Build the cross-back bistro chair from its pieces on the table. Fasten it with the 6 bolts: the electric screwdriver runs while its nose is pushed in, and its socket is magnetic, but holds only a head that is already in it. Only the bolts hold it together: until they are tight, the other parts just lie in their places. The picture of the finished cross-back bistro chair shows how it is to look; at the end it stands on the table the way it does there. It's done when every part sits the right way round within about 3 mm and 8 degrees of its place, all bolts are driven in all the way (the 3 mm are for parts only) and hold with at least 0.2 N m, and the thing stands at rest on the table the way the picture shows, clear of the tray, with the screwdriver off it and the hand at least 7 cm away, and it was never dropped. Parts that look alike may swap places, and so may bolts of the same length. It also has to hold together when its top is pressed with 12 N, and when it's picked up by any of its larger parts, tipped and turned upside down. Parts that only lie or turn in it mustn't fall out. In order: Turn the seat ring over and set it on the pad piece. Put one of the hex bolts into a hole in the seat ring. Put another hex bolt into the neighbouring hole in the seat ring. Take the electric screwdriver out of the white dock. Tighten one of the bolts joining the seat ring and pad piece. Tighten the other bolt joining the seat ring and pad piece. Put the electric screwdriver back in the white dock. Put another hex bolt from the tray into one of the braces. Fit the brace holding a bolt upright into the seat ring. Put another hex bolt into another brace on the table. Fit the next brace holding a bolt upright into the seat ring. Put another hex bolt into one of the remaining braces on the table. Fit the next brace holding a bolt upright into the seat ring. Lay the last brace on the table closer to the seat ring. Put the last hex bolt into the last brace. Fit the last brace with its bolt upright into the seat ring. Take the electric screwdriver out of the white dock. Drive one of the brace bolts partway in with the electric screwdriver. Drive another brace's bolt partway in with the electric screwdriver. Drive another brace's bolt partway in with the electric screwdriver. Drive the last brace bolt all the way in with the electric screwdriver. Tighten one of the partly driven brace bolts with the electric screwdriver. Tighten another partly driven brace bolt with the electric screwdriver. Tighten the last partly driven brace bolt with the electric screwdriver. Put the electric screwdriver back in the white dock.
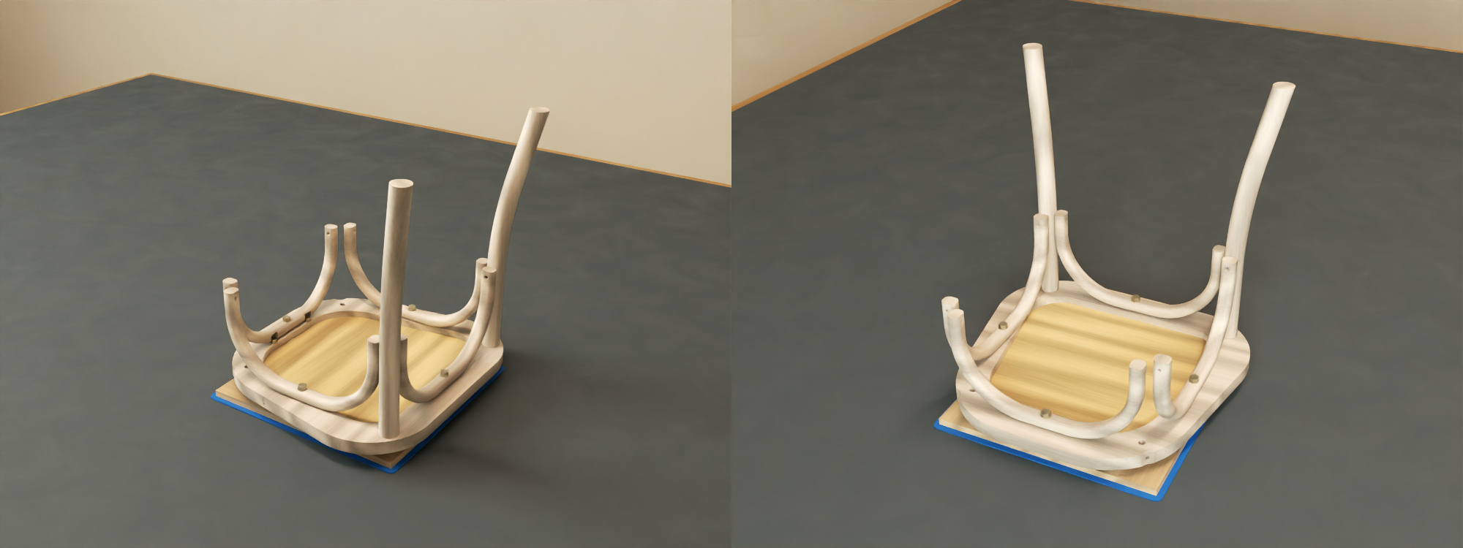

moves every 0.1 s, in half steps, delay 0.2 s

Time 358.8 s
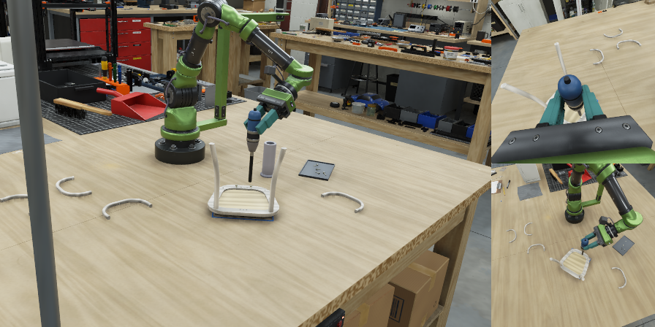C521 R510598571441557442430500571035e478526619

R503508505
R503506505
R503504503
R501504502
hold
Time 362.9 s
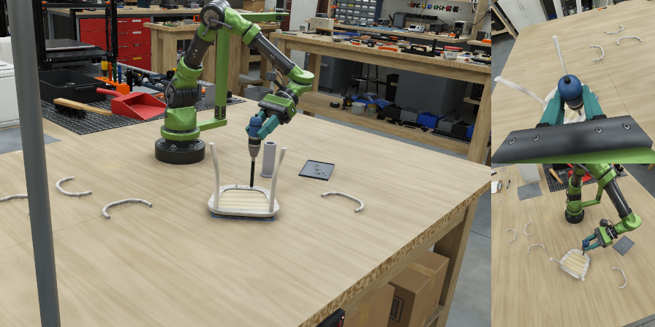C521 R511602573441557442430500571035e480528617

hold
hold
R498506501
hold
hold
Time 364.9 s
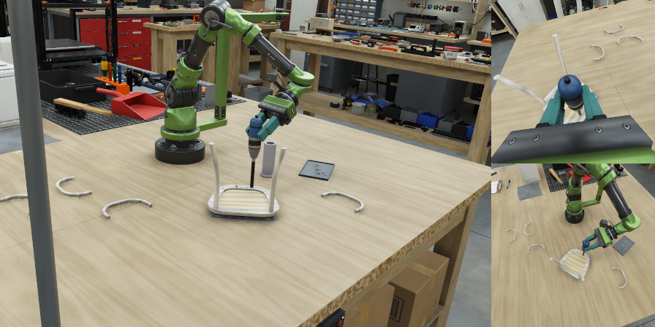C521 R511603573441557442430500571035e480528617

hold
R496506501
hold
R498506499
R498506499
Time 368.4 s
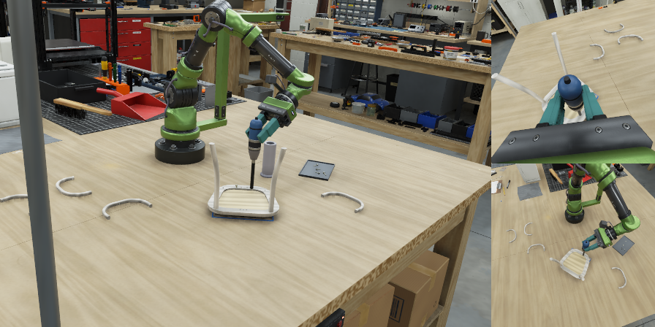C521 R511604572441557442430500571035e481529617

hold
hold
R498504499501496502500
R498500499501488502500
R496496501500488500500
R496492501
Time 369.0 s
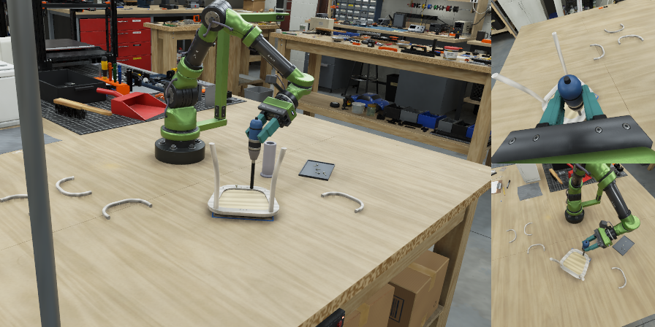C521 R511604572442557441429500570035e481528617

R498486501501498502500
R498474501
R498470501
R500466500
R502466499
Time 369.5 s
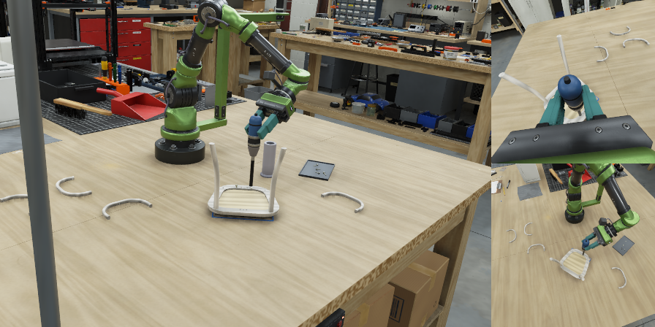C521 R511601573446557438425500566035e478526620

R502468499
R500474500
R500484500
R500492500
hold
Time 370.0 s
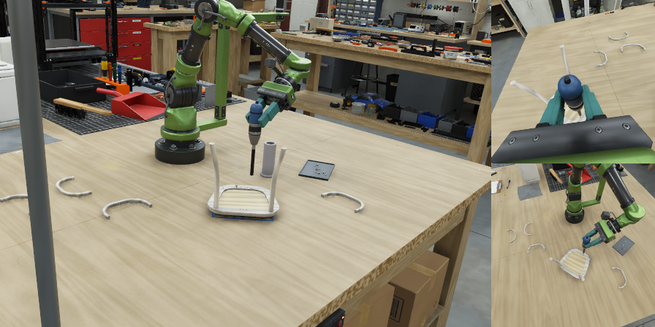C521 R511593572445557438425500566035e475524624

hold
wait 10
R496498499
R487498497
R474500497500502500500
R459506494500504500500
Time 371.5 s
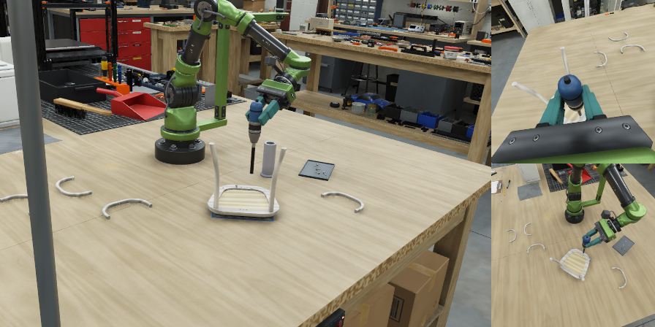C521 R510592572445557438425500566035e474523624

R455512493
R460516496500502500500
R473520499500502500500
R488522501
R498518501
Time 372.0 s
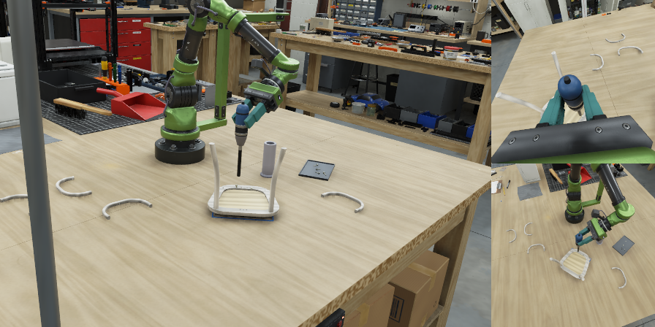C521 R500594571444557439426500567035e469521627

hold
hold
R501498502
hold
hold
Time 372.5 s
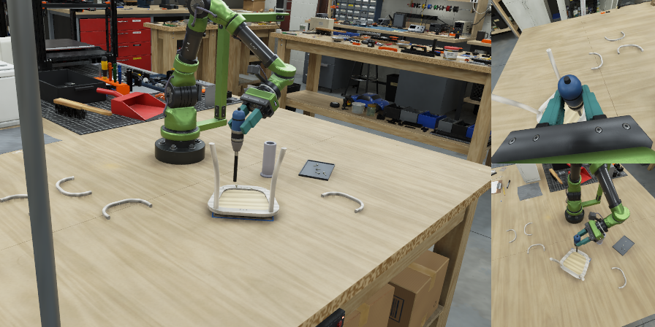C521 R499598571444557440427500568035e470522626

hold
hold
hold
hold
hold
hold
hold
R500498500
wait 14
R503502503
R505506505
R507508504
R507508504
R503506503
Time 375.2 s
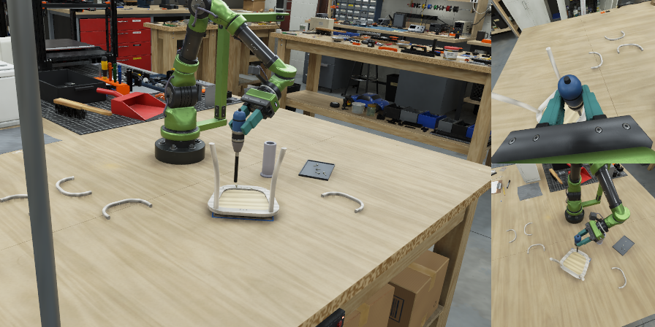C521 R500599572444557440426500568035e470522625

R500504500
hold
hold
hold
hold
hold
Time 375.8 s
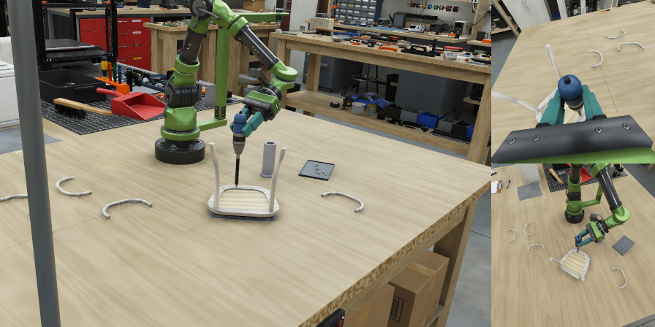C521 R500600572444557440426500568035e472522624

hold
hold
hold
hold
hold
hold
R500498500
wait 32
R502498501
hold
hold
hold
hold
hold
hold
hold
hold
hold
R500500500
R500504500
R499508498
R499506498
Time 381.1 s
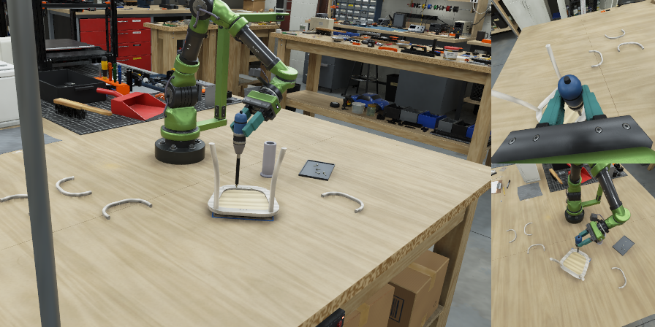C521 R500600572444557440426500568035e472523624

hold
R500500500
hold
hold
hold
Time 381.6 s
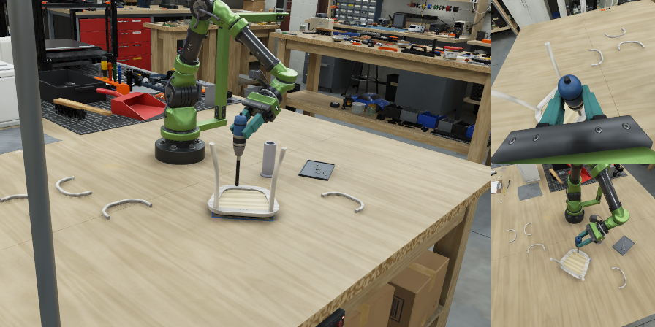C521 R500602572444557440426500568035e472523624

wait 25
R500500500
R500502500
R500506500
hold
hold
R499504498
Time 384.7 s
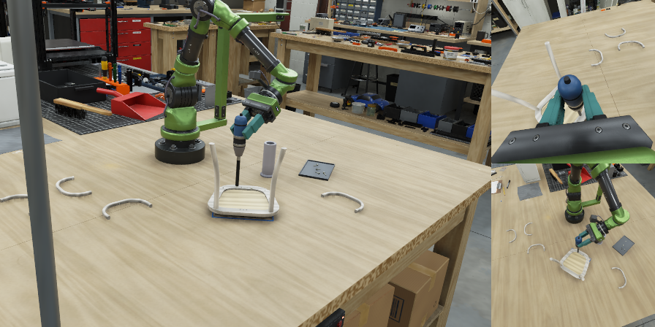C521 R501602572444557440426500568035e472523623

R499506498
hold
hold
hold
hold
hold
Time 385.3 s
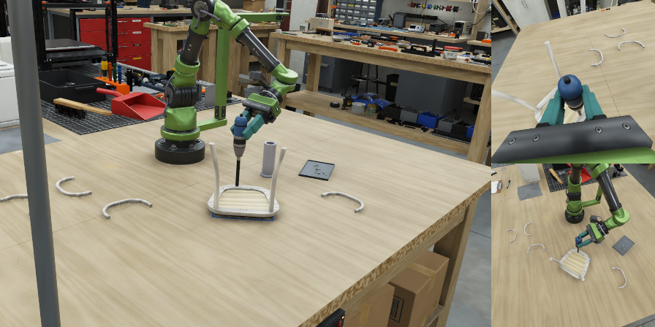C521 R501602572444557440427499568035e473523623

R498504499
hold
hold
hold
hold
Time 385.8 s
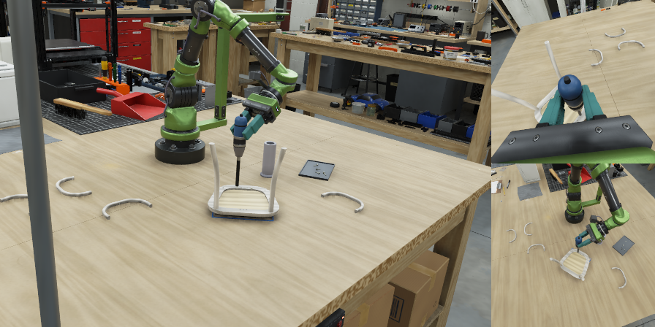C521 R501602572444557440426499568035e473523623

hold
R499506498
hold
hold
R498504499
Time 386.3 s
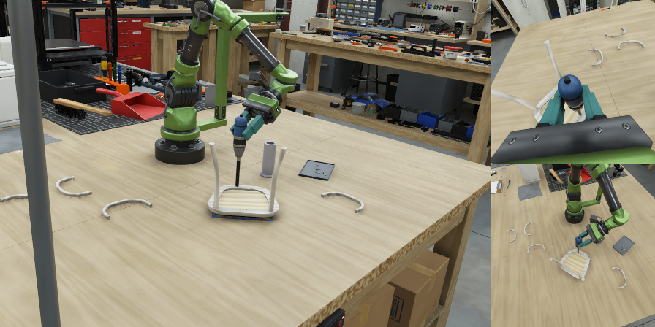C521 R501603572444557440427499568035e473523623

hold
hold
hold
R498506499
hold
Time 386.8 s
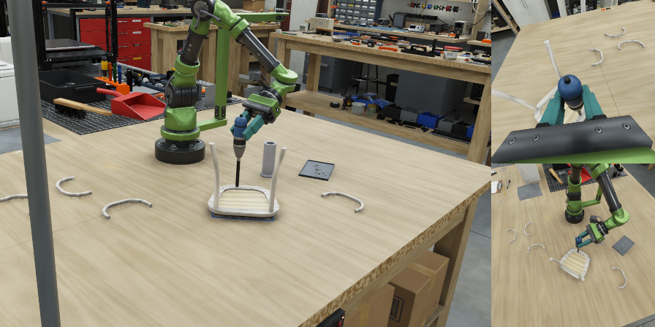C521 R501603572444557440426499568035e473523623

hold
hold
hold
hold
R499506498
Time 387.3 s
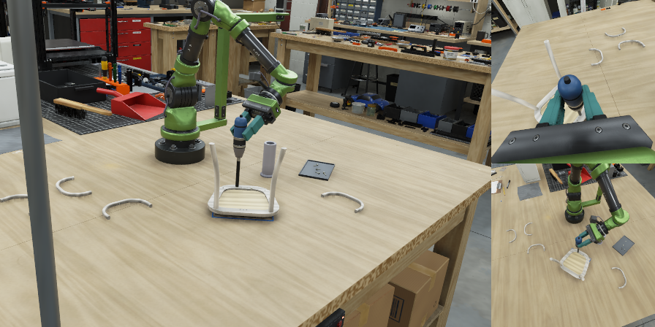C521 R501603572444557440426499568035e473523623

hold
hold
R498504499
hold
hold
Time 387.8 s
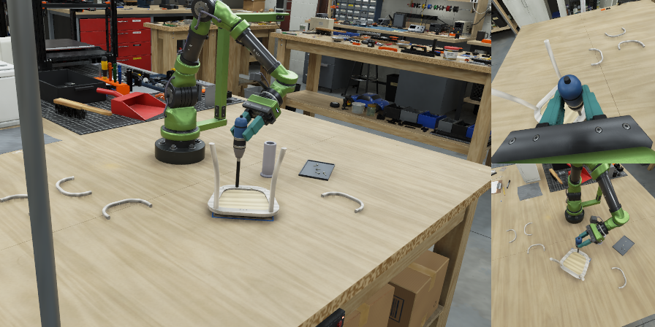C521 R501603572444557440426499568035e473523622

hold
hold
R498506499
hold
hold
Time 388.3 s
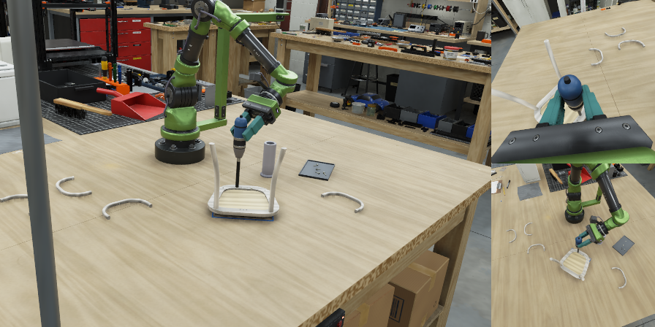C521 R501603572444557440426499568035e473523623

hold
hold
hold
hold
hold
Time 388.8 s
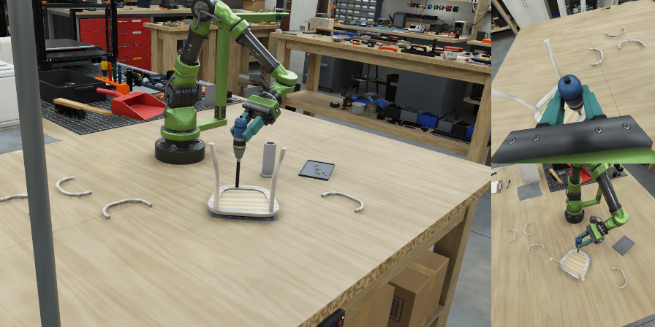C521 R501604572444557440426499568035e473523622

hold
hold
hold
R499506498
hold
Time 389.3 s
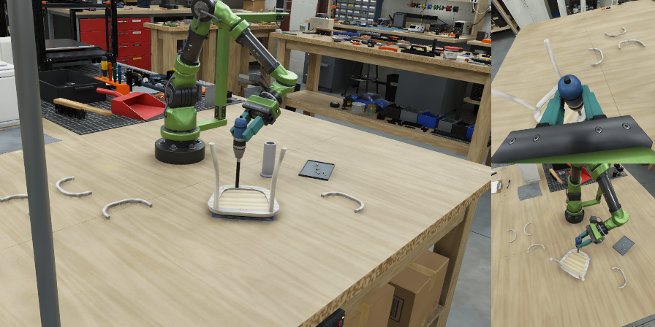C521 R501604572444557440426499568035e473523622

R498504499
hold
hold
hold
hold
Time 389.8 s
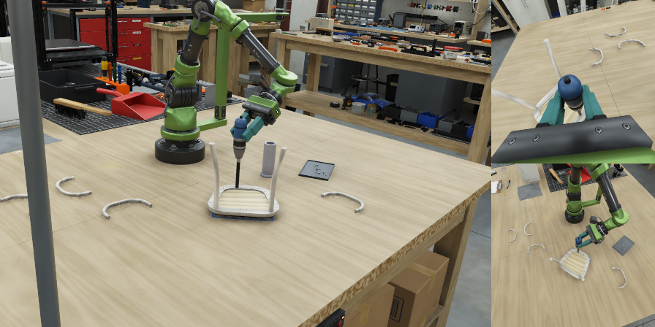C521 R501604572444557440426499568035e473524622

R498506499
hold
R498504499
hold
hold
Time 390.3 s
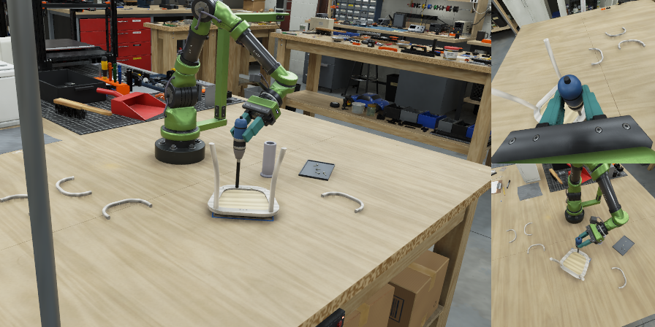C521 R501604572444557440426499568035e473524622

hold
R498506499
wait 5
R498502499498494501500
R498496499498488501500
R497492497498490501500
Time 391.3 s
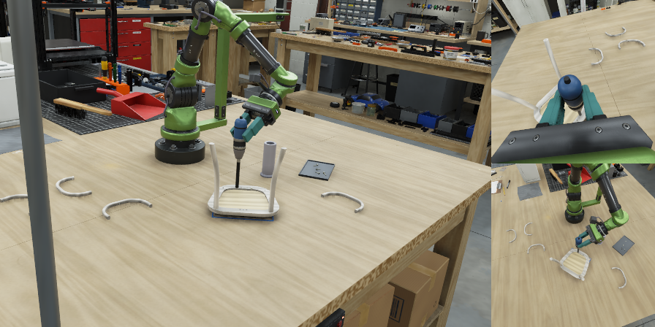C521 R501604572444557440426499567035e473524622

R497490497
R499482498498498501500
R500474500
R501472502
R502468501
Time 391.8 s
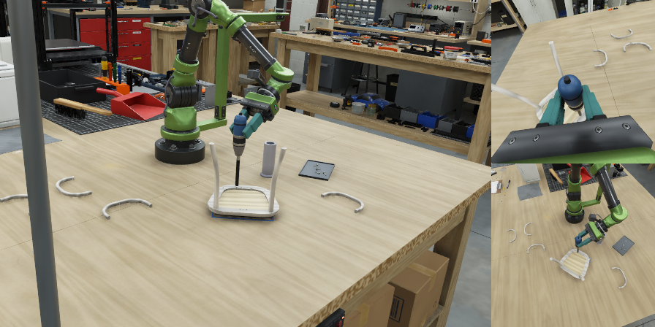C521 R500601572449557436422500563035e470522626

R502468499
R502470499
R500478500
R501486502
R502492501
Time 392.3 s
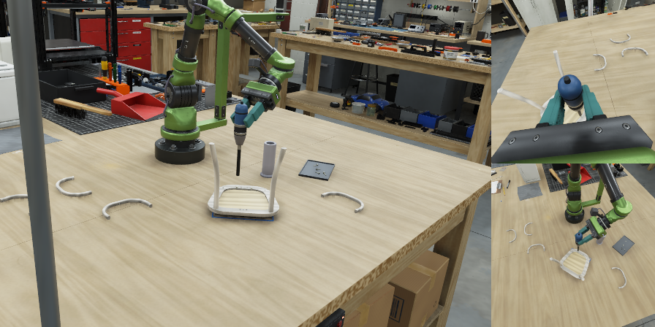C521 R501593572449557436422500563035e468520630

hold
R500498500
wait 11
R507492511
R515484525
R528478544500498500500
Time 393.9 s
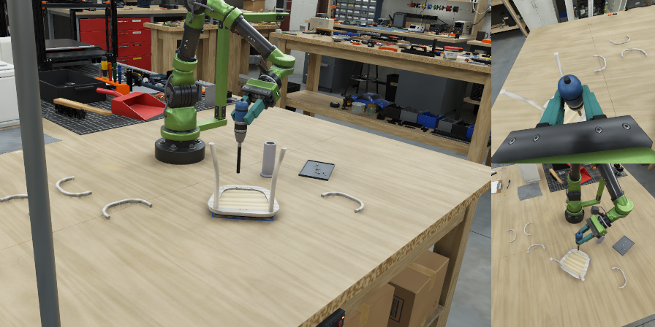C521 R501592572449557436422500563035e467520631

R539476560500496500500
R546472571500494500500
R550470578502494499500
R554470579500494500500
R554472579500494500500
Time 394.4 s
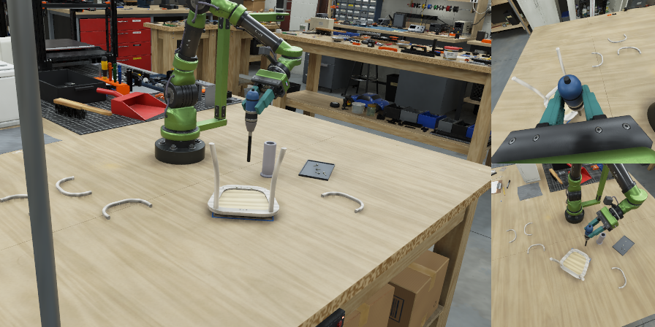C521 R509586585451557435420500560035e469519634

R548472578500494500500
R539472575498494501500
R529486561
R519508547499498502500
R509536527e527512485
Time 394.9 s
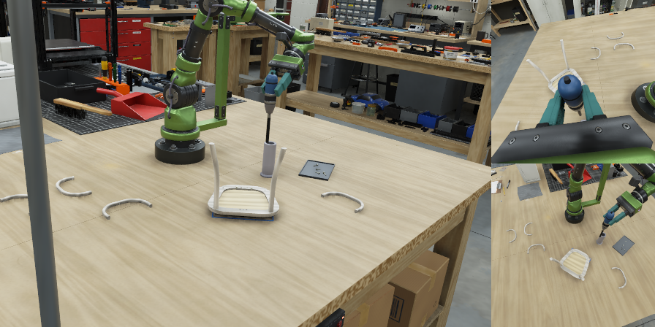C521 R522579605454558432417500556035e475521636

R505560509500498500500
R499578498
R496586499
R498578501
R500564500
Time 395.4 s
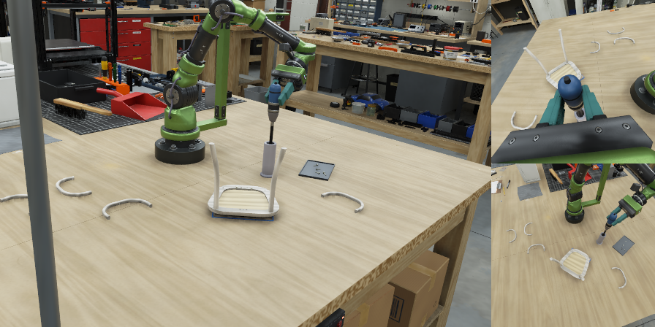C521 R525590613455557431416500554035e484525632

R501548502
R498534501
R500518500e511510487
hold
hold
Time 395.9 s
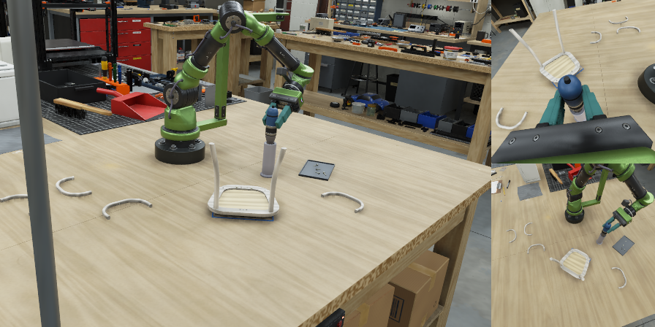C521 R525607613455557431416500554035e492530627

hold
hold
R498500499498500501521
hold
hold
hold
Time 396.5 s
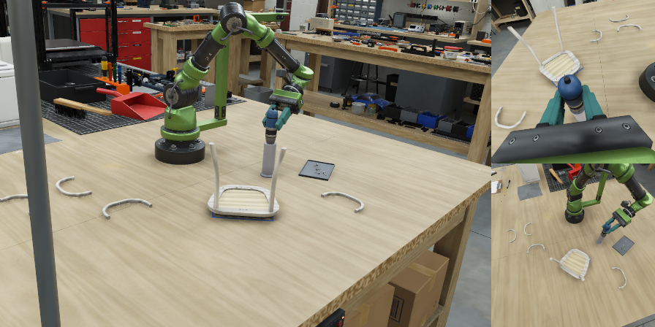C521 R525607613456557431416500554035e492531626

R500500500
hold
hold
hold
hold
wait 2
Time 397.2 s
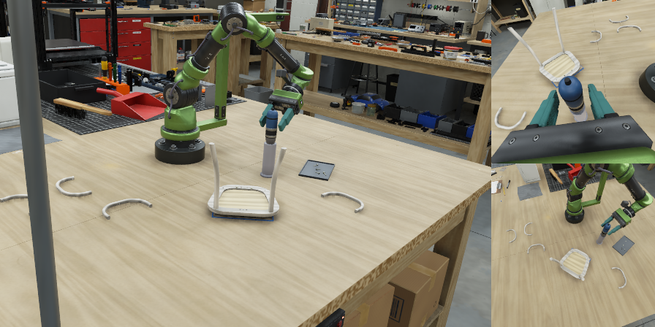C521 R525607613455557431416500554056e492531626

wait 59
R503496503
R510488516
R522484527503500497469
R532488533508500485500
R541500537514502474500
R549516535523504461500
R552528532531506452500e482504455
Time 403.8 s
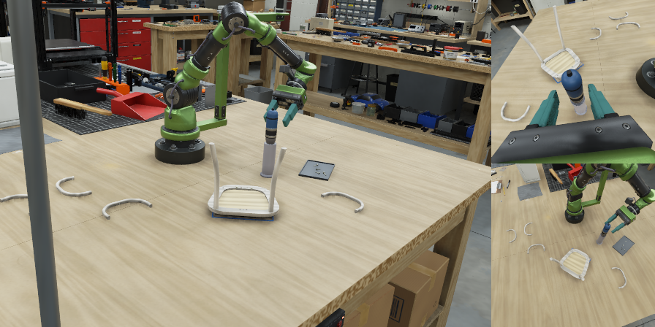C521 R529605618458561432416502554056e493531628

R551532530537510451500
R549532528541512452500
R547534529546512455500e469516432
R547536529549514460500
R549534528553516465500
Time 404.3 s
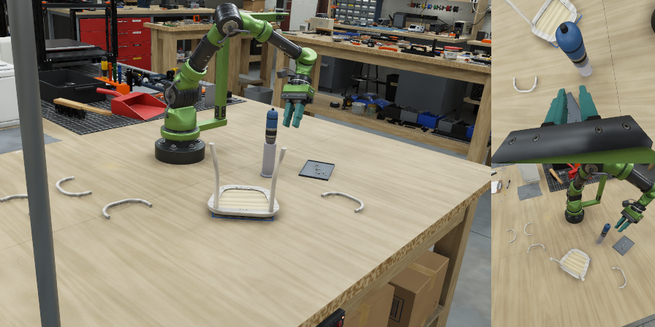C521 R543611627486589456425519564025e488532617

R553536529552516471500
R562546531548516479500e516570429
R568556529538512486500
R565562526521504492500
R557564520
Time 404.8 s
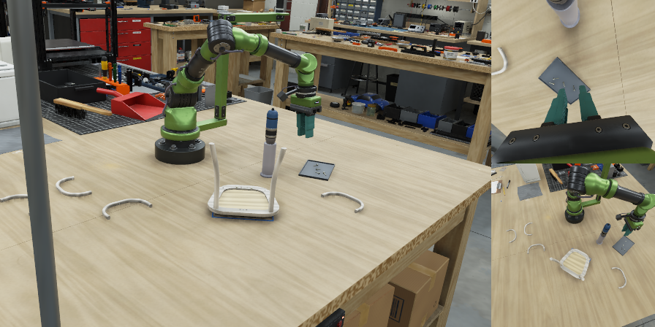C521 R557622635511599501441506580025e486544598

R542562516500500500500
R525556510e536538505
R514546505
R504532501
R500516500
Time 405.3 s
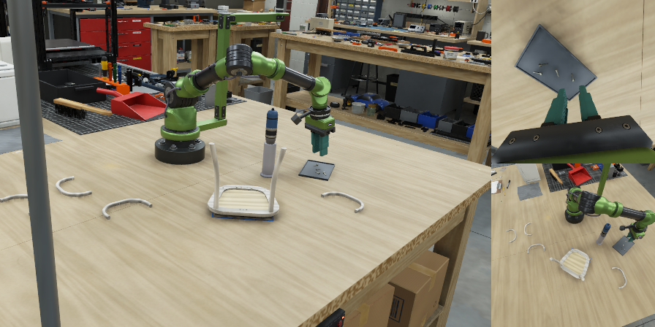C521 R571638640514598510443500582025e499558597

hold
hold
hold
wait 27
R501504502500500500492
R499512504
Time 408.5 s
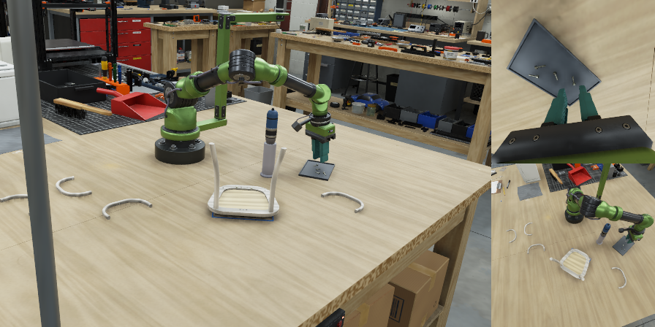C521 R571642640514598510443500582025e501560596

R500520506
R500522506
R499518504
R499510504
R501504502
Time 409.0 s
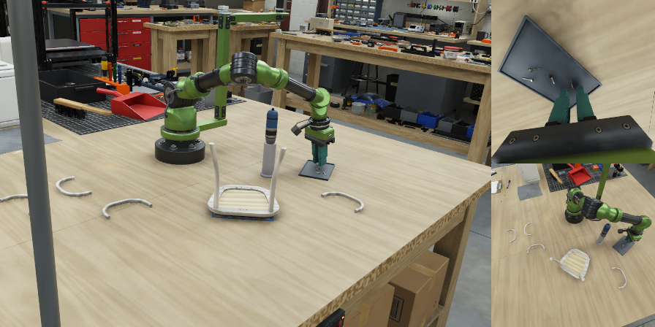C521 R571646642514598510443500582017e502561597

hold
hold
R500500500500500500483
hold
hold
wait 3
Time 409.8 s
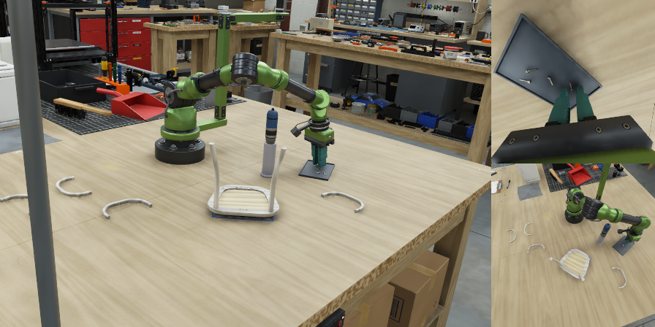C521 R571647642514598510443500582017e502562597

hold
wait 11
R500490500500502500500
R502472499500504500500
R503462489501514504500
R506466467503532510500
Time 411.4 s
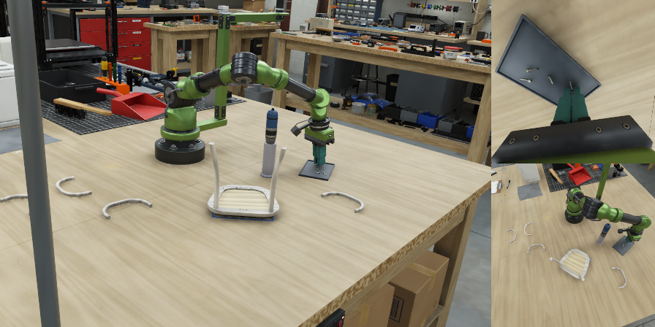C521 R571645642514598510443500582006e502561597

R508474452504548514500e493496496
R508484444504556514500
R506492445502562514500
R504496445502564514500
R504498451501564512500
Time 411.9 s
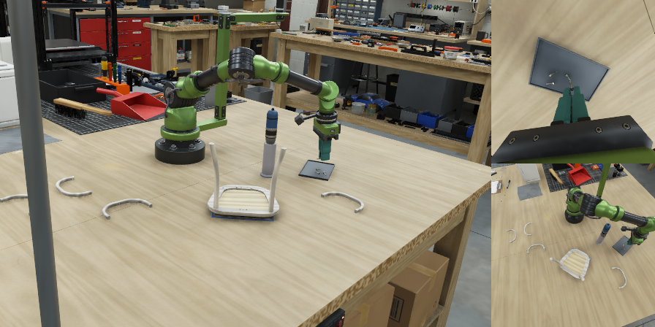C521 R573638631508599508479494598006e500559597

R504500453499564513500e504506501
R505500455499564513500
R505500455499564511500
R503500456496562509500
R501500456496564509500
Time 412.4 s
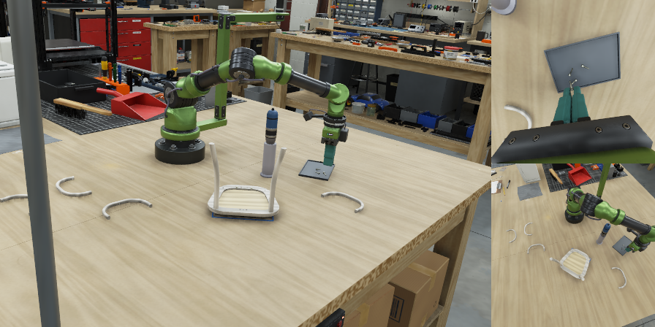C521 R574638619501600506535494593006e501559598

R501500456496564507500e503508497
R503500456496564507500
R502500454495564505500
R504498453495564505500
R506496453495564503500
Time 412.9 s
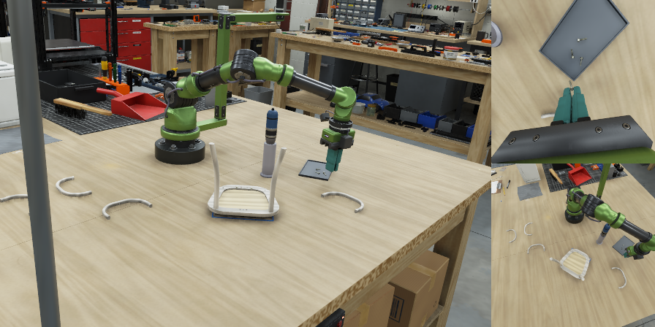C521 R575638605495600504586502551006e502560598

R505496455495564503500
R502498454494566502500e503510495
R504500451494566502500
R503504448492564500500
R504508445492564500500
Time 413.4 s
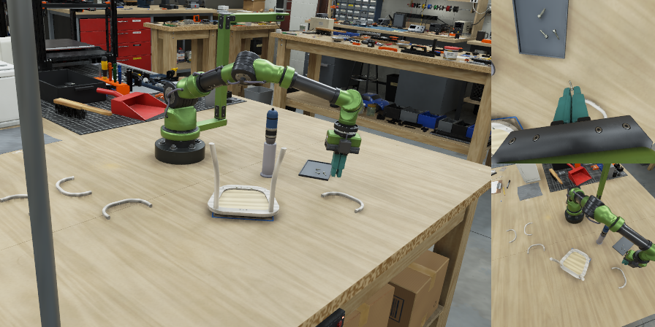C521 R576637593494600503599506491006e504562598

R507512440493564498500
R508514438493560496500
R509522442493554496500
R509528450495546497500e510540491
R508532469497532497500
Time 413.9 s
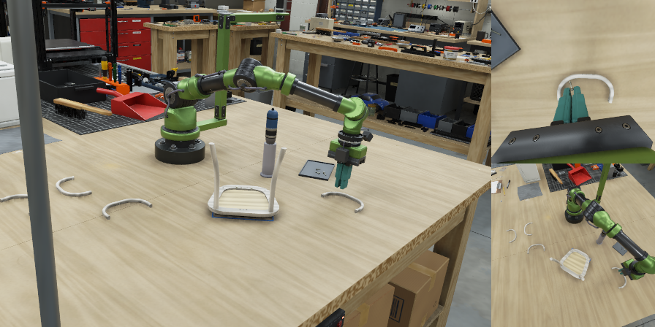C521 R577640577496600499577502436006e506566597

R507530488498516499500
R506522500
hold
hold
hold
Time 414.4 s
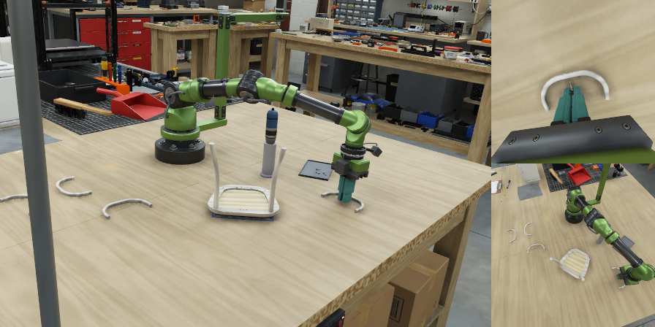C521 R579647571497600498563500422006e508574597

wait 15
R501502502
R503506503503500495500
R505508505505500495500
R505504505
R503502505
